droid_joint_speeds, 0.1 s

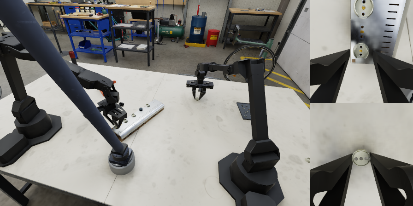R joints 24 36 76 -1 69 18, 518 -264 18, 0 -1 -100, -12 99 -1, 22. L joints 78 13 106 1 61 -128, 138 89 58, -1 -1 -100, -44 -90 2, 31. Camera -310 -211 571, 77 20 -60, 26 -97 1

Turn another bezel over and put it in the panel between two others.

[-0.02, -0.06, -0.08, 0.28, 0.12, -0.22, 0.68, -0.19, -0.03, -0.12, 0.23, 0.17, -0.14, 0.42]
